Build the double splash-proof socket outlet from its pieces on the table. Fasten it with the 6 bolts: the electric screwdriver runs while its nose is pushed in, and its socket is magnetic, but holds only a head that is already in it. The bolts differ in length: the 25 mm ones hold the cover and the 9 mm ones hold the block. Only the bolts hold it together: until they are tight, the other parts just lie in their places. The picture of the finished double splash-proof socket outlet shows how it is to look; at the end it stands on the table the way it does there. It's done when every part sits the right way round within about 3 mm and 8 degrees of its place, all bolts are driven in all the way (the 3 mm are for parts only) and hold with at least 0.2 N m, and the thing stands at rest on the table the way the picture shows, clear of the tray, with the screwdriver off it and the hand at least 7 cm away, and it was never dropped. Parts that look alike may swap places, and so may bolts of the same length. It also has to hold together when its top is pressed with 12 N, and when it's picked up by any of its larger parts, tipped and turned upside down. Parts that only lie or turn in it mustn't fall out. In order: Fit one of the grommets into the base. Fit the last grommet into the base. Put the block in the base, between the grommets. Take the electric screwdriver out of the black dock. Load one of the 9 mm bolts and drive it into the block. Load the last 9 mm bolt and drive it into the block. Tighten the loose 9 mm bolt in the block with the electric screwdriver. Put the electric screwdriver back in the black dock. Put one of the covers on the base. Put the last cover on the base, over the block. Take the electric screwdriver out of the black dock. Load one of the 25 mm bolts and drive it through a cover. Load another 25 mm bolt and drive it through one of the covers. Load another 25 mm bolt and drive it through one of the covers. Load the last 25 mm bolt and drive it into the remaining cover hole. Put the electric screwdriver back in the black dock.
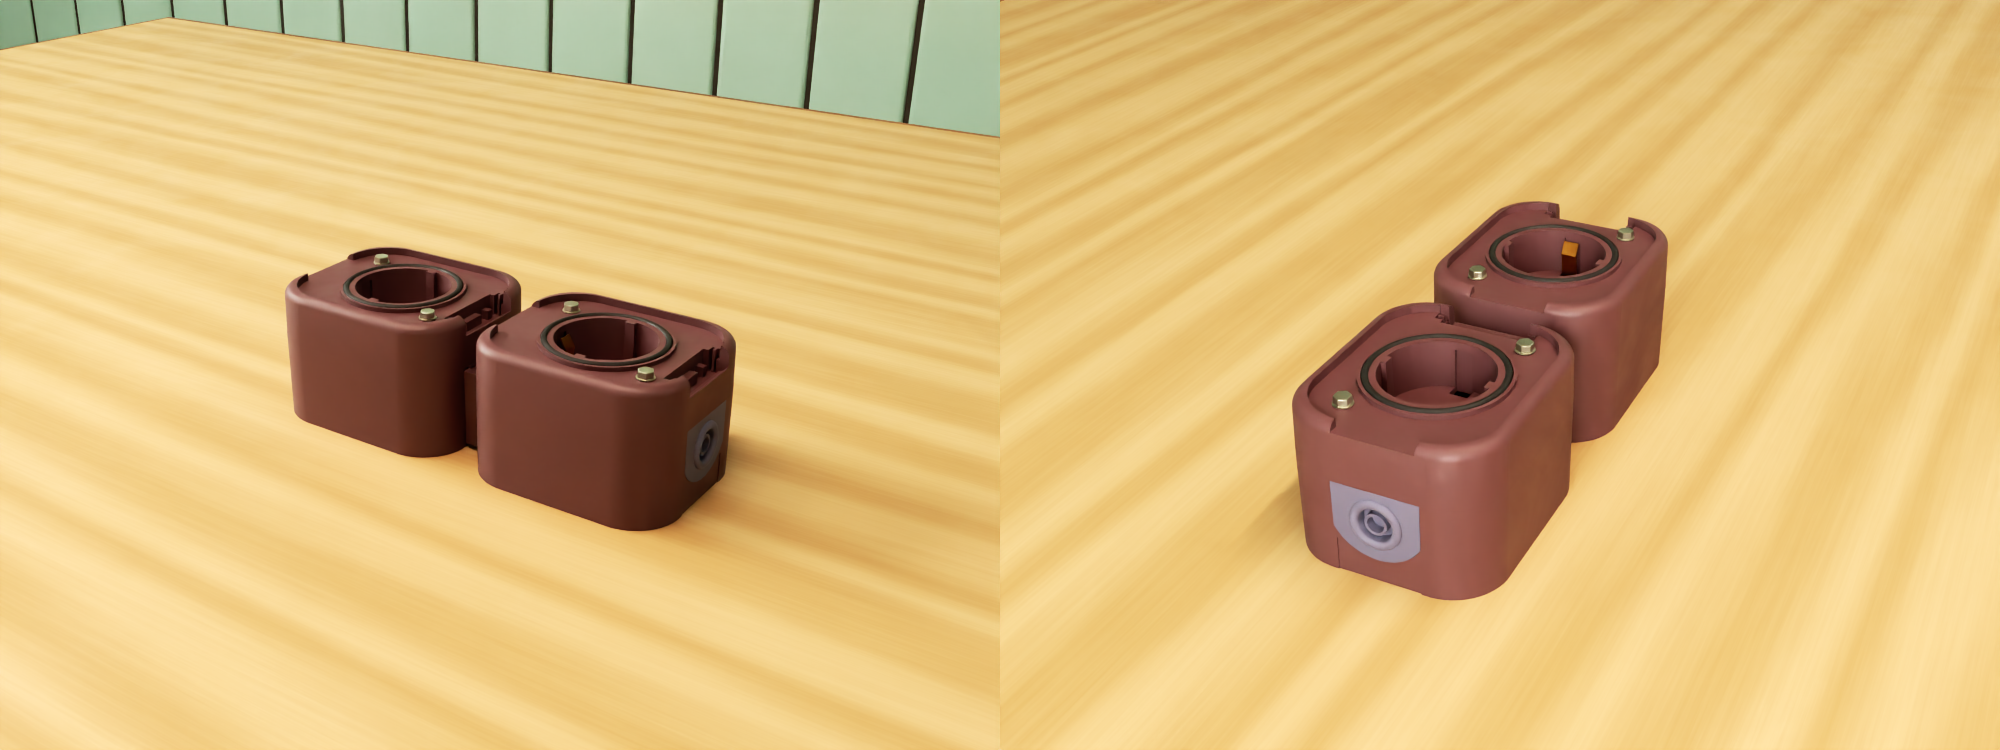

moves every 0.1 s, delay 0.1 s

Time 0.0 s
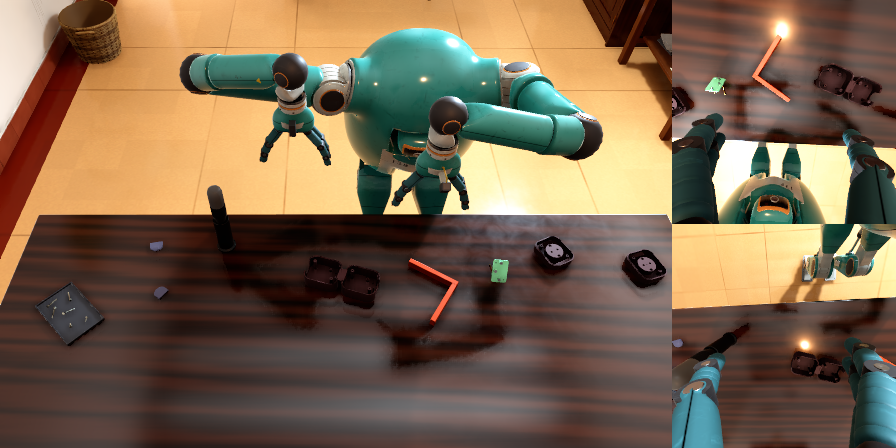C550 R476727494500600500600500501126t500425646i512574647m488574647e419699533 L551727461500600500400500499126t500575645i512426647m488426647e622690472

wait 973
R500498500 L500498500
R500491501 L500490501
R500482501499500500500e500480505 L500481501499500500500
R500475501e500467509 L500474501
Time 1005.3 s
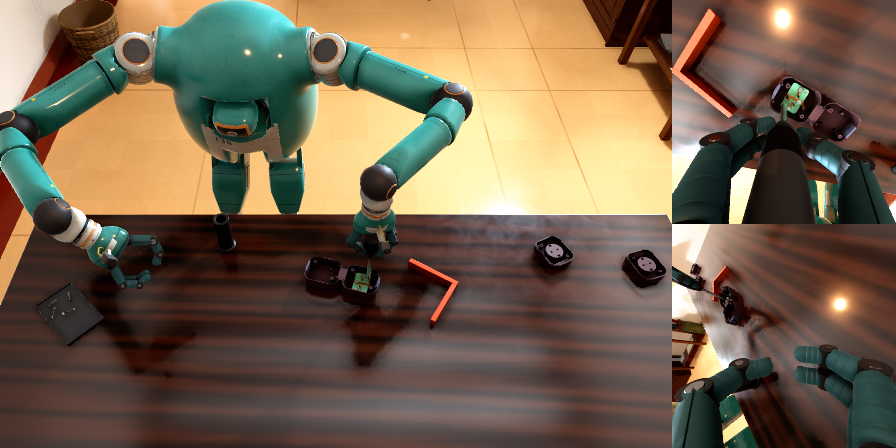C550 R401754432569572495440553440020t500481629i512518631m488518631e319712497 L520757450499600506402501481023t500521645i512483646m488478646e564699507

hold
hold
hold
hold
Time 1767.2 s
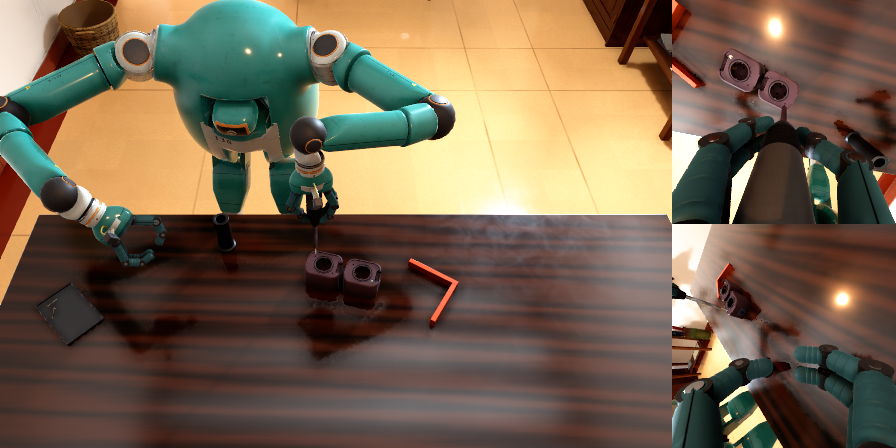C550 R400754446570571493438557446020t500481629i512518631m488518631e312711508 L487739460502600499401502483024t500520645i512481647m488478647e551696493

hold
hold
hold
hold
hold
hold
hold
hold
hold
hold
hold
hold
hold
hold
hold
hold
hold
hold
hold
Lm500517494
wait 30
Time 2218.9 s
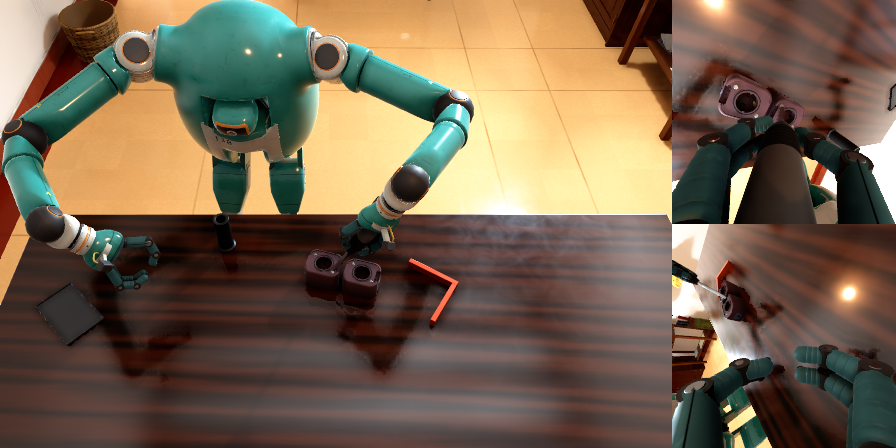C550 R399755433570571503442559444020t500481630i512518631m488518631e322718497 L510749447457590504411459482023t500519645i512480647m488477647e566707511

L490470505505487496500
L479468508508480493500
L469472512509477491500
L461479514508477491500
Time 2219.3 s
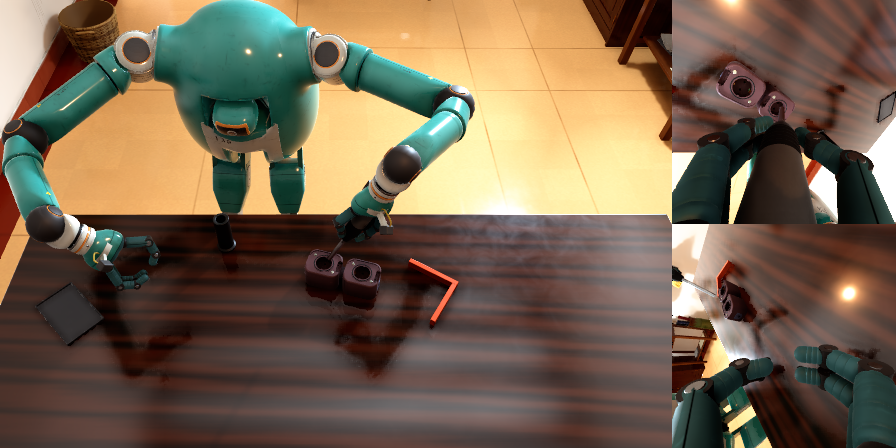C550 R399755433570571503442559444020t500481630i512518631m488518631e323718497 L506738448462592503413465464023t500519645i512480647m488477647e565702509

L456484515507478492500
L455487517506480494500
L453488518505481494500
L453491518505482494500
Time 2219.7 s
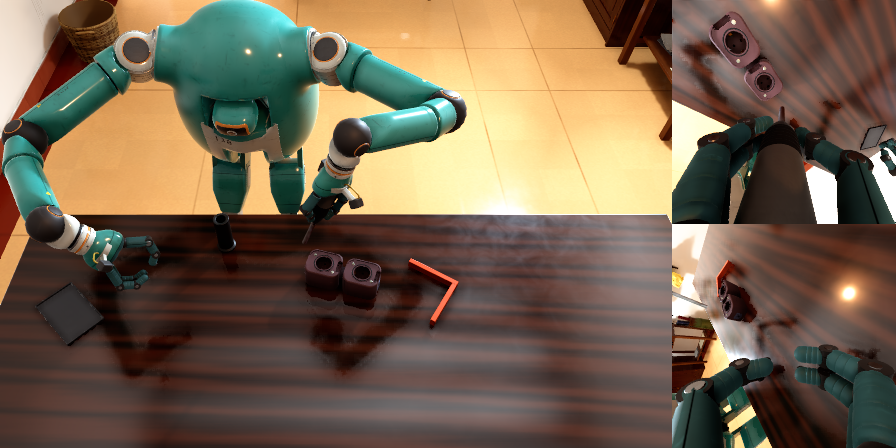C550 R399755433570571503442559444020t500481630i512518631m488518631e323718497 L488731455472596502427480435023t500519645i512480647m488477647e558698499

L453493517504482495500
L454494518504482495500e467490473
L454495519503482495500
L454496518503482495500
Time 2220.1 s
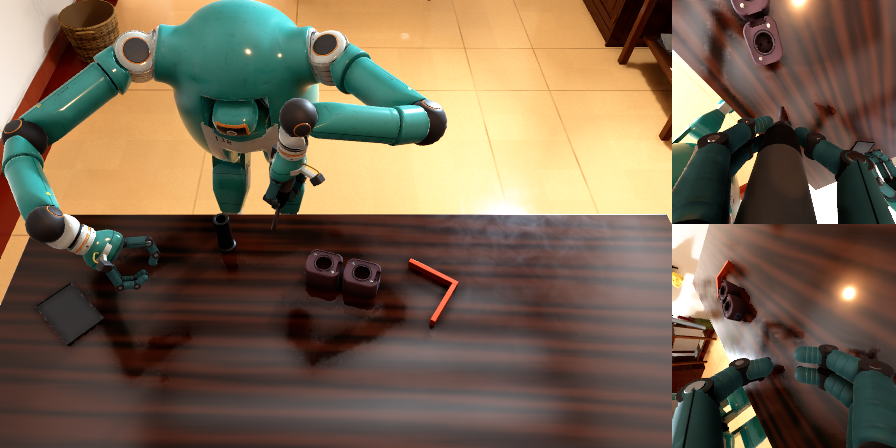C550 R399755433570571503442559444020t500481630i512518631m488518631e323717497 L467728463480598502446491416023t500519645i512480647m488477647e544695487

L454497516503481495500
L453497516502479494500
L452499518502477493500
L457502517501476493500
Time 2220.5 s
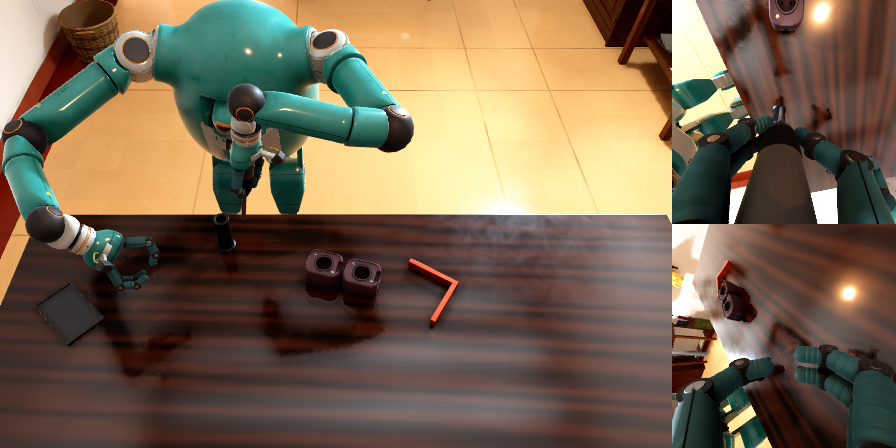C550 R399755433570571503442559444020t500481630i512518631m488518631e323717497 L447727471489599501472497404023t500519645i512480647m488477647e524690476

L465504514501474493500e457480493
Re500497499 L476503509500477494500e470476499
L487502505500484496500
L495500502500491498500
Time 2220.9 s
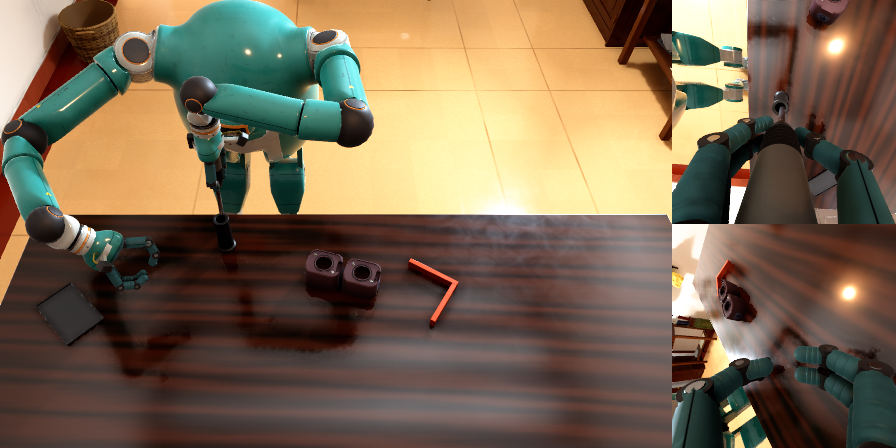C550 R399755433570571503442560444020t500481630i512518631m488518631e322717497 L432728477500600500508500400023t500519645i512480647m488477647e505682473

hold
hold
hold
hold
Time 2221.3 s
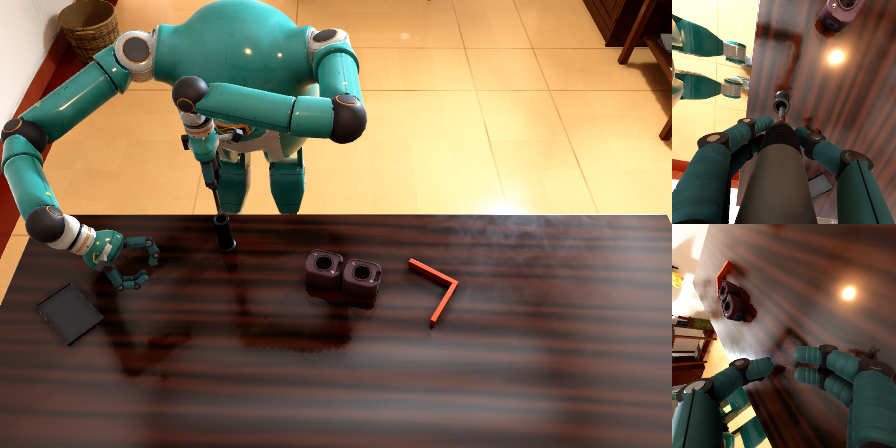C550 R399755433570571503442559444020t500481630i512518631m488518631e322717497 L430729478502600500516500401023t500519645i512480647m488477647e503681473

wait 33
Li500516494
hold
hold
hold
hold
hold
hold
hold
hold
hold
hold
hold
hold
hold
hold
hold
hold
hold
hold
hold
hold
hold
hold
hold
hold
hold
hold
hold
hold
L500500501
L499503501
L499507502
L499512502
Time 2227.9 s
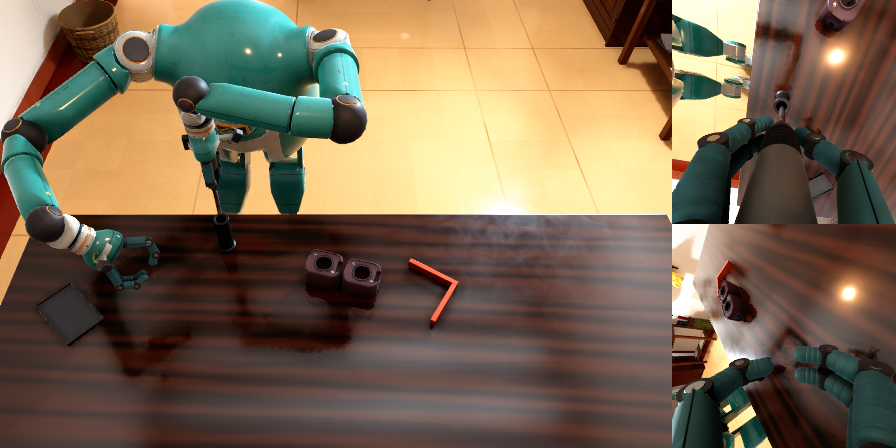C550 R399755433570571503442559444020t500481630i512518631m488518631e322717497 L430729478502600500516500401023t500519645i512480647m488477647e503681473

L499517502
L500523501
L501528500
L501530500
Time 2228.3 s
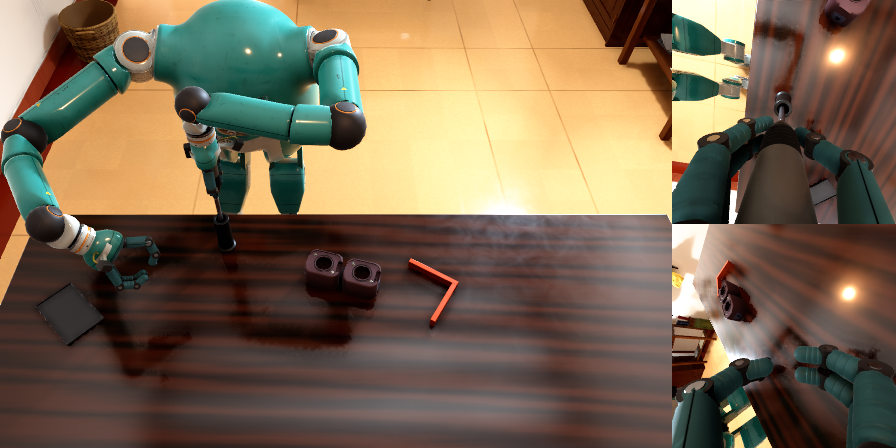C550 R399755433570571503442559444020t500481630i512518631m488518631e322717497 L430737479502600500516500401023t500519645i512480647m488477647e503686472

L500531500
L500530499
L500528499
L500521500
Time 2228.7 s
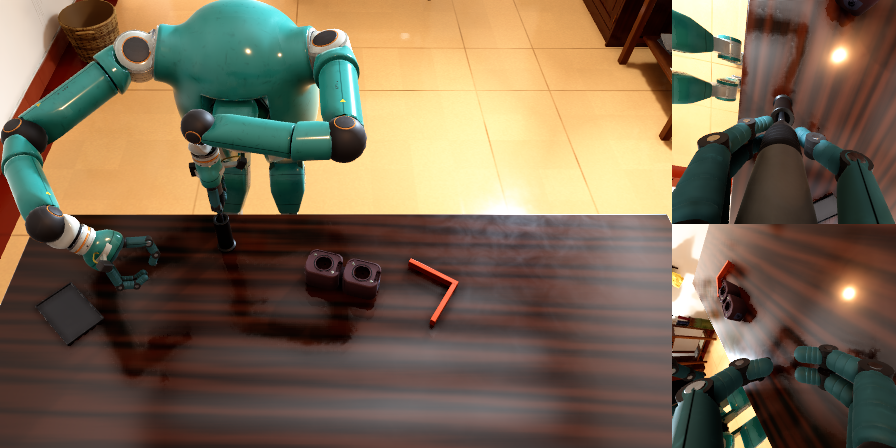C550 R399755433570571503442559444020t500481630i512518631m488518631e322717497 L430751478502600500516500401023t500519645i512480647m488477647e503694471

L500512501
hold
L500500500
hold
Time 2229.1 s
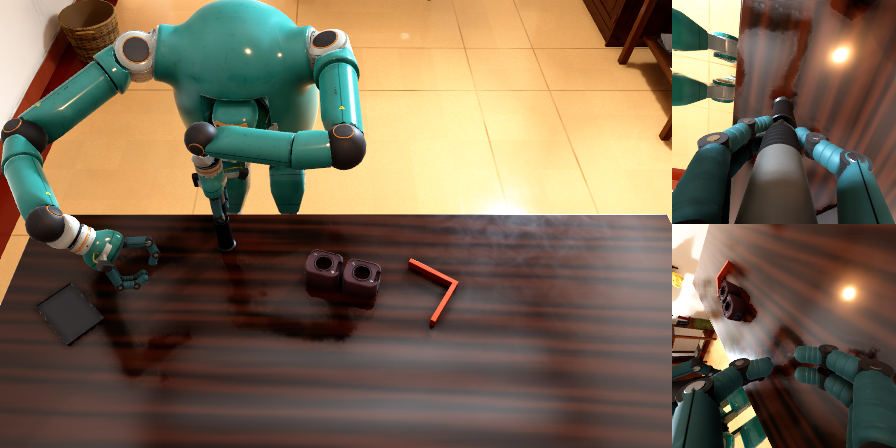C550 R399755433570571503442559444020t500481630i512518631m488518631e322717497 L430758478502600500516500401023t500519645i512480647m488477647e503698471

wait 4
L500500500
L500501500
L500503500500499500500
L500504500
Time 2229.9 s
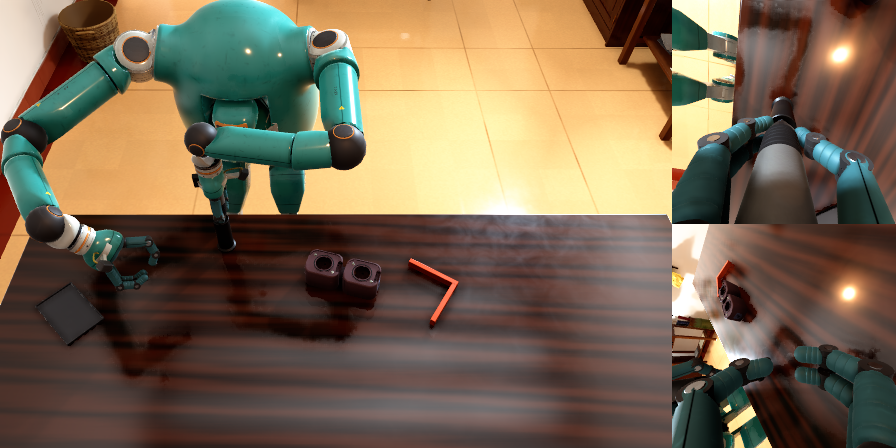C550 R399755433570571503442559444020t500481630i512518631m488518631e322717497 L430759478502600500516500401023t500519645i512480647m488477647e503698471

L500505500
L500504500
L501503500
L501503500
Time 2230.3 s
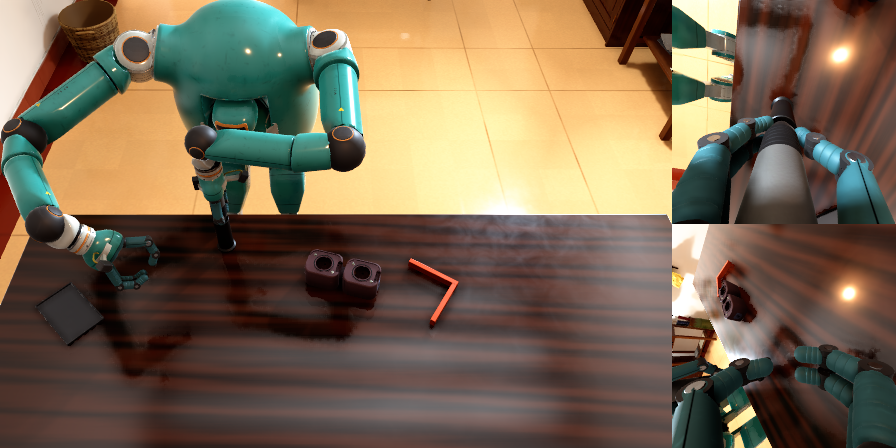C550 R399755433570571503442559444020t500481630i512518631m488518631e322717497 L430760478502600500517499401023t500519645i512481647m488477647e503699471

L500499500
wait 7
L501500500t500485494i500514495m500514495
Lt500493498i500507498m500506498
Lt500501500i500499500m500499500
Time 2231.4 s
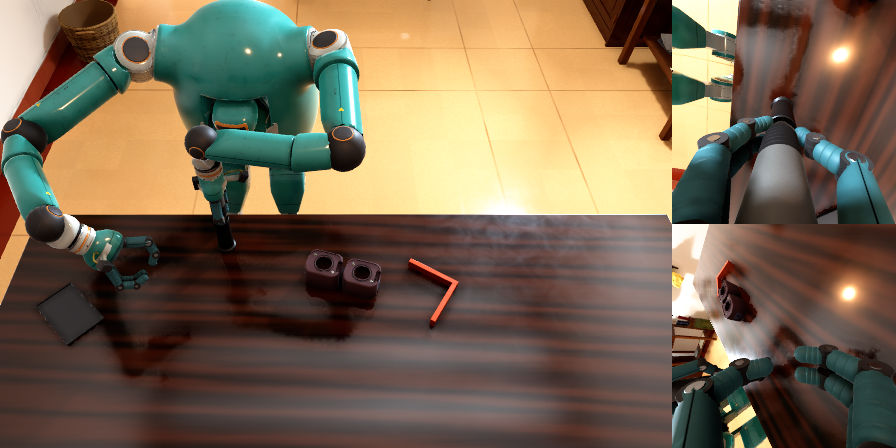C550 R399755433570571503442559444020t500481630i512518631m488518631e322717497 L430760478502600500517500401024t500520645i512480647m488476647e503699471

Lt500502500i500498500m500498500
Lt500503500i500497500m500497500
Lt500503500i500497500m500497500
Lt500510500i500490499m500491499
Lt500511500i500489499
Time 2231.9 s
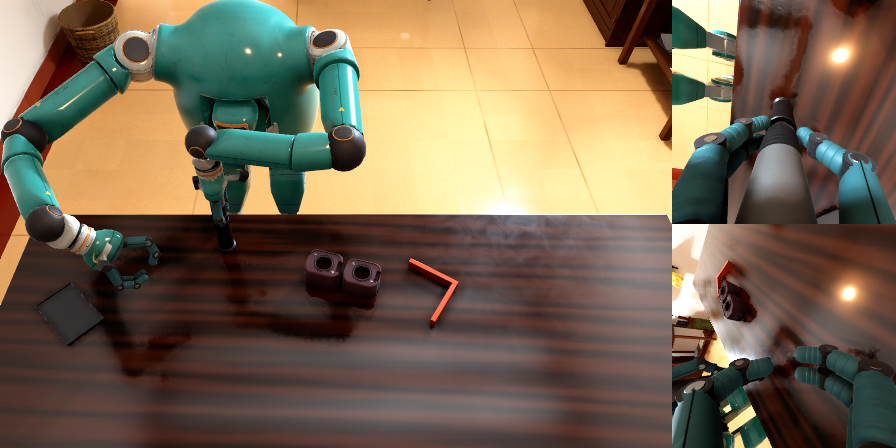C550 R399755433570571503442559444020t500481630i512518631m488518631e322717497 L430760478502600500517500401032t500523645i512477647m488473647e503699471

Li500492499m500495499
Li500496500m500499500
Lt500503500i500498500
Lt500510500i500490500m500492500
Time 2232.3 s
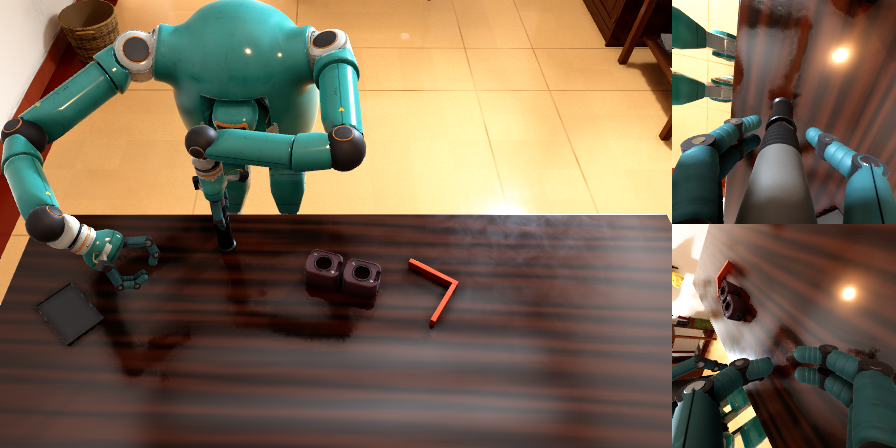C550 R399755433570571503442559444020t500481630i512518631m488518631e322717497 L430760478502600500517500401049t500533645i512467646m488466646e503699471

Lt500512500i500489500m500490500
hold
Lm500495500
hold
